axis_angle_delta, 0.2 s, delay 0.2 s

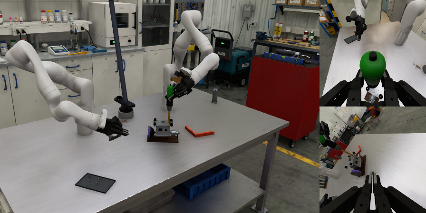R 450 -314 153, 23 85 -48, 56 -51 -65, 2. L 428 3 270, -20 -80 -56, -97 25 0, 34. Camera 1560 -1043 804, -71 61 -36, 64 77 4

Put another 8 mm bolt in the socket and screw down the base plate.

right position: -0.8 2.4 -0.4; rotation: 0.10 -0.91 0.40 17.3; gripper: 0.0
left position: 0.0 0.0 -0.4; rotation: -0.86 -0.51 0.02 0.1; gripper: 0.0
